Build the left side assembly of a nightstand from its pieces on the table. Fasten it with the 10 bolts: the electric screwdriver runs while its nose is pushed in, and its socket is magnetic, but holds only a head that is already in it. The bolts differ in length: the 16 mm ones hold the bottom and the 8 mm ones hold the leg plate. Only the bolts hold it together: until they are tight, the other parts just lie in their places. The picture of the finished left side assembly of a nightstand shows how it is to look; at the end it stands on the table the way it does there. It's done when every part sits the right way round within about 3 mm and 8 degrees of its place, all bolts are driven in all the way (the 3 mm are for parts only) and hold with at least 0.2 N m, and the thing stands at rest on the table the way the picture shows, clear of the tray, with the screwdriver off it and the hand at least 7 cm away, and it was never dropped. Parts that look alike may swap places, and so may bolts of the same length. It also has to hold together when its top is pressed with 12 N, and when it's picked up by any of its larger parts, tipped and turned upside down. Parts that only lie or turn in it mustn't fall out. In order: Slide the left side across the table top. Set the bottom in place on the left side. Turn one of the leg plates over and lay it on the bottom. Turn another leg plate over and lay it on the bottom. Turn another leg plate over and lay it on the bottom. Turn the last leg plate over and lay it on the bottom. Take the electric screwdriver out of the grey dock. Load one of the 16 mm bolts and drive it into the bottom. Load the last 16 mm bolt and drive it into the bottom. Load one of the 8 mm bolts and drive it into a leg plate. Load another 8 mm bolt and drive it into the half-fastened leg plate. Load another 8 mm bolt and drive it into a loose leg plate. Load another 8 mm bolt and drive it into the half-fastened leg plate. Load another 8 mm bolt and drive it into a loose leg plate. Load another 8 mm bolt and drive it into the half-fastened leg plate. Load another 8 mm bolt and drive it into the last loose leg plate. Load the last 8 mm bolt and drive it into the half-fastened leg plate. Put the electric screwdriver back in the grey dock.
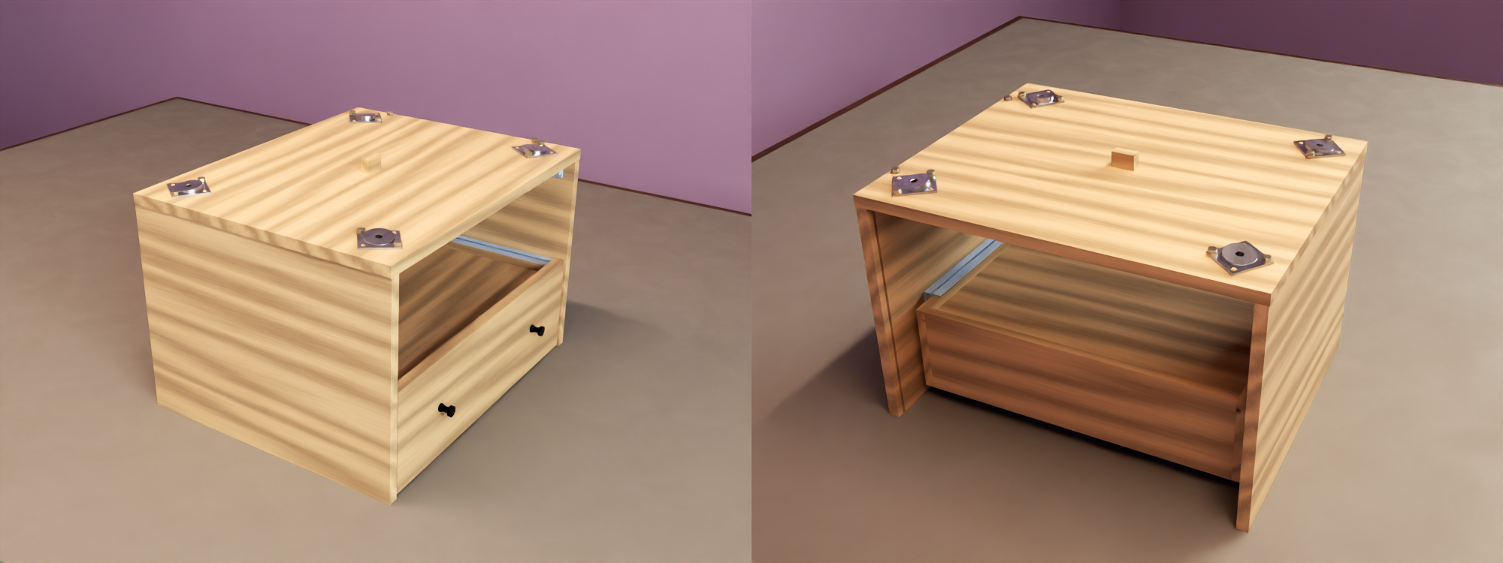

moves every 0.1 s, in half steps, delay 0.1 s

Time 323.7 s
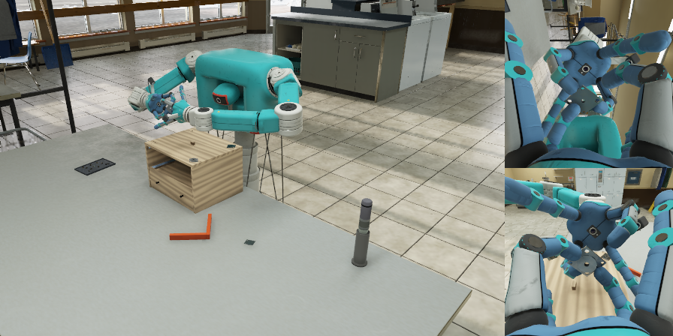C525 R422620646572499431452572449023t500480611i584500618m500518611r416500618e369643750 L420619646428500570451429450037t500527611i590500614m500476609r410500614e530615599

Rm500497499 Lm500483506r497500497
Rt500502499i499500500m500498500r501500500 Li503500497m500482506r497500497
Rt500501499i502500499m500499500r498500499 Li503500497m500482507r497500497
Ri504500497r496500497 Li503500497m500481507
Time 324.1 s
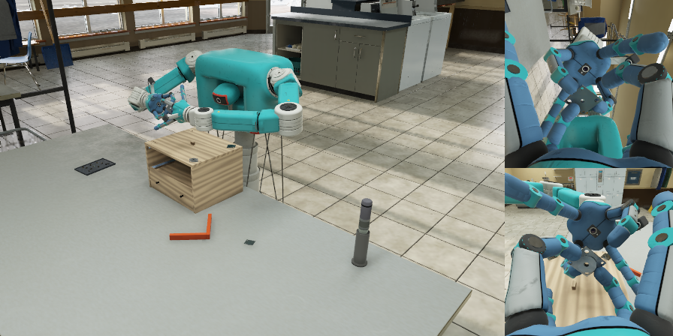C525 R422620646572499431452572449024t500480611i582500619m500518611r418500619e369643750 L420619646428500570451429450037t500527611i593500611m500476609r407500612e530615599

Ri505500497r495500497
Rt500501500i505500497r495500497
Ri505500497r495500497 Lm500487505
Lt500495500m500497504
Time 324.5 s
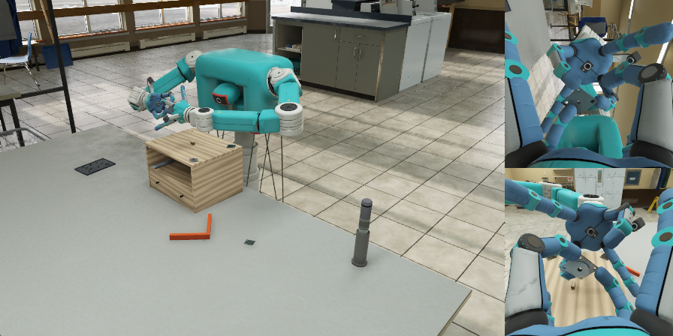C525 R421620646572499431452572449025t500480610i588500615m500519611r412500615e368643751 L420620646428501570451429450043t500527611i593500611m500470611r407500611e530615599

Ri502500498m500499500r498500498 Lm500510501
Lm500512500
Ri502500499r498500499 Lt500497500m500508500
Ri502500499r498500499 Lm500505500
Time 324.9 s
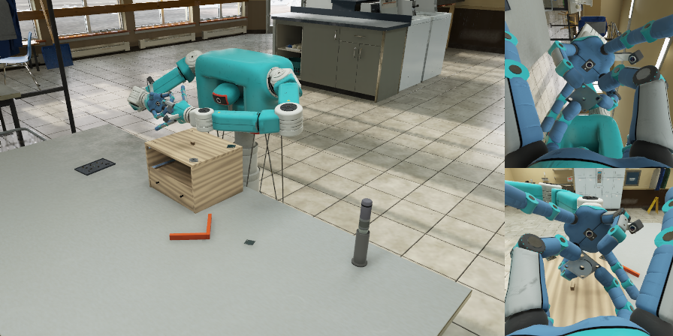C525 R421620646572499431452571449025t500480611i590500613m500519611r410500613e368643750 L420620647429501570450429450029t500522611i593500611m500479610r407500611e530615599

Lt500498500m500503501
Ri501500499r499500499 Lt500497500
Ri502500499 Lt500501500m500500501
Lt500498499i502500499m500503499r499500499
Rr498500498 Li499500501m500504499r501500501
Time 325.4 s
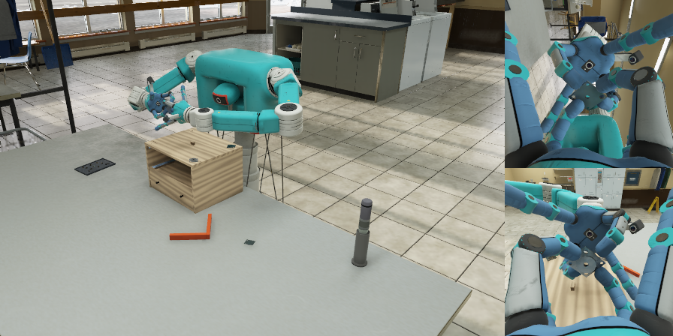C525 R421620646572499431452572449025t500480611i592500612m500519611r408500612e368642750 L420620647429501570450429450022t500519611i593500611m500483610r407500611e530615599

Ri500500499 Lt500497499i497500502r502500502
Ri499500501 Li496500503r502500502
Li496500503m500503499r502500502
Lt500498499i495500503
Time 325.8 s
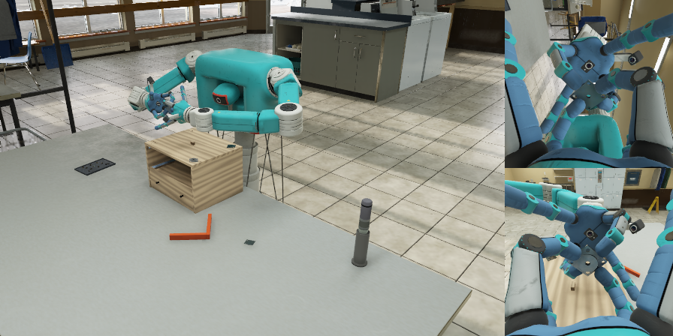C525 R421620646572499431452572449025t500480611i593500611m500519611r410500614e368642750 L420620647429501570450429450020t500518610i590500613m500485610r409500613e530615599

Li495500503
Ri501500499 Li496500503
Li497500502m500503499
Li497500502
Ri499500500 Li498500501
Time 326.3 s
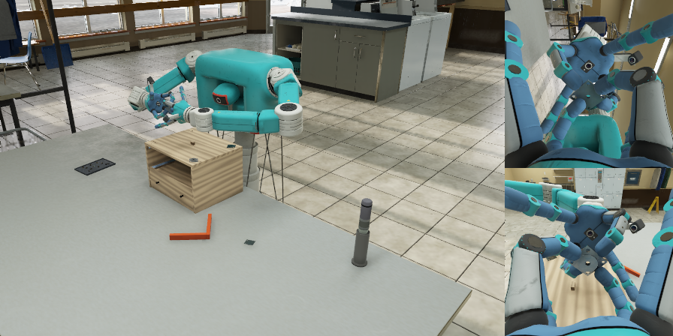C525 R421620646572499431452572449025t500480611i593500611m500519611r410500614e368643750 L420620647429501570450429450018t500517610i585500617m500486609r412500615e530615599

Rt500502499m500497499 Lr499500499
Rt500503498i497500502m500494497r497500498
Rr499500499 Lt500499500i501500499m500501500
Rt500504498i498500502m500493497 Li502500498r497500498
Rt500505498i496500503r502500501 Li504500498r496500497
Rt500505497i495500503m500492496r505500504 Lt500500501i505500497m500500501r495500496
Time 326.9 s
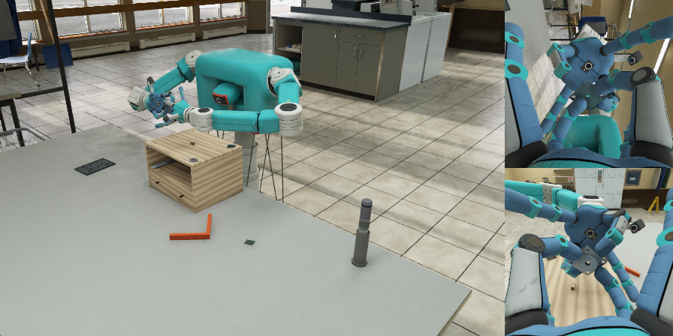C525 R422620646572499431452572449025t500480611i590500613m500518611r409500613e368643750 L420620647429501570450429450016t500517610i584500617m500487609r413500616e530615599

Rt500506497i494500504m500491496r506500504 Li504500497m500499501r496500496
Rt500507496i494500503m500490494 Li504500497r495500496
Ri495500503r504500503 Li504500497
Ri495500503r505500503 Lt500501500m500498501
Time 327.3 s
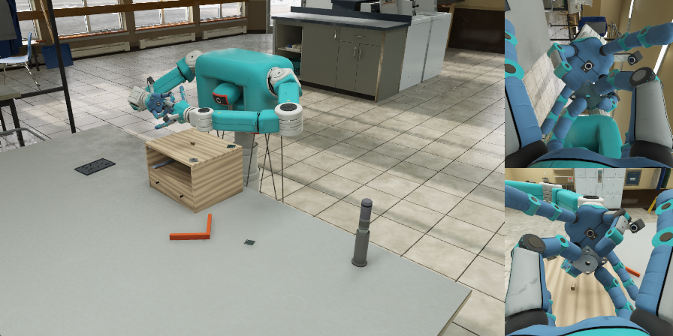C525 R421620646572499431452572449025t500480611i584500617m500518611r415500617e368643750 L420620647429501570450429450016t500517610i589500614m500487610r411500614e530615599

Lt500504501i503500497m500494502r497500497
Ri496500502r502500501 Lt500508502i504500496m500489502r497500497
Ri495500502r502500501 Lt500508501i505500496m500488502r497500497
Ri496500502m500490495r502500501 Li502500498m500487502r498500498
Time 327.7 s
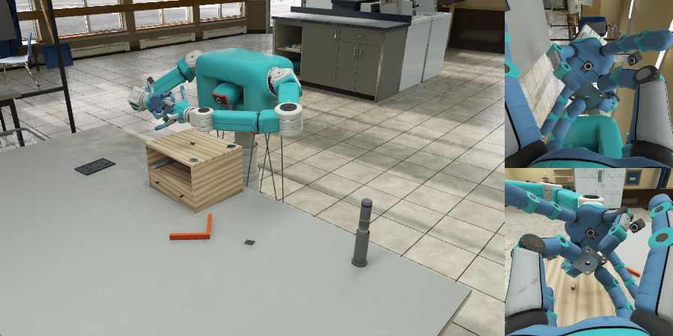C525 R422620646572499431452572449025t500480611i579500620m500518611r419500620e368643750 L420620647428501570450429450025t500522612i593500610m500484609r408500613e530615599

Li501500499m500487502
Li501500500m500487503r498500498
Rr502500501 Li501500500m500488504
Li501500500m500488504r496500497
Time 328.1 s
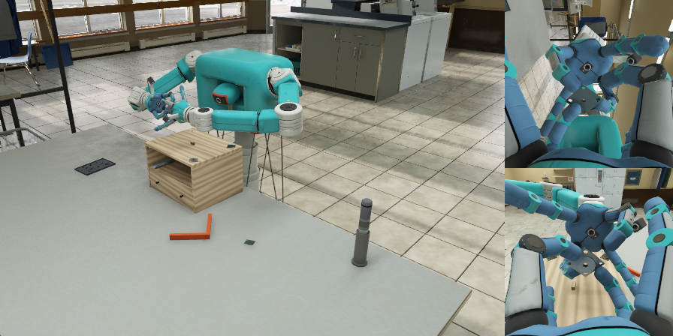C525 R422620646572499431452572449025t500480611i576500622m500518611r421500621e369643750 L420620646428501570451429450035t500526612i596500608m500478608r410500614e530615599

Lm500488505
Lm500488505
Lm500488505r497500497
Lm500488506r497500497
Lm500487506r497500497
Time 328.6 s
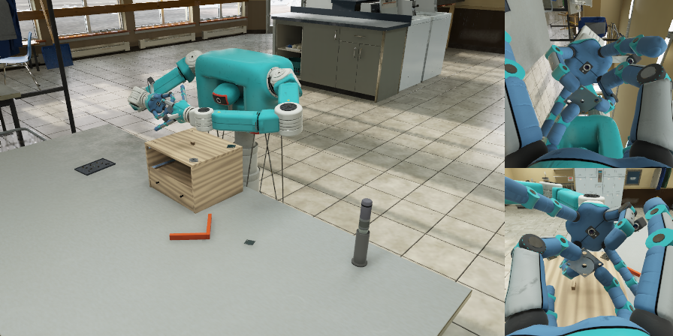C525 R422620646572499431452572449025t500480611i576500622m500518611r422500621e368643750 L420619646428501570451429450037t500526612i596500609m500475609r407500611e530615599

hold
Lm500487506
Lm500487506
Rt500505497m500492496 Lm500486506
Rt500504498m500494498 Lm500486506
Rt500503498i502500499m500495498r499500499
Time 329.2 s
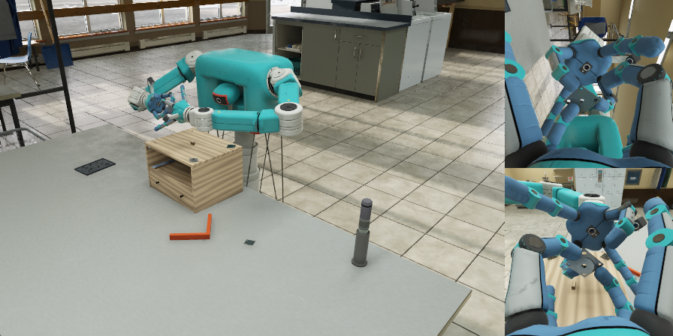C525 R422620646572499431452572449024t500480611i576500622m500518611r422500621e368643750 L420619646428501570451429450038t500526612i596500609m500475610r407500611e530615599

Rt500502499i505500498m500496499r497500498 Lm500486506
Ri507500497m500497499r495500497
Rt500502499i508500496m500498499r493500496
Ri507500496m500498500r493500496 Lm500487506
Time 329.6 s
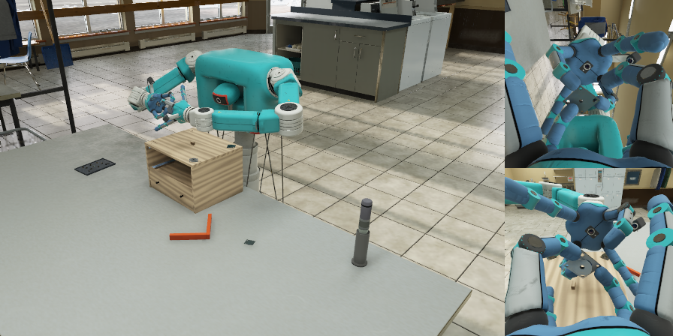C525 R421620646572499431452572449025t500480611i579500620m500518611r421500620e368643750 L420620646428501570451429450039t500526612i596500609m500473611r407500611e530615599

Ri506500496r494500496
Rt500501500i505500496m500498500r495500497 Lt500499499m500489505
Ri504500497r496500497 Lt500495499m500507502
Ri504500497r497500498 Lt500495500m500510501
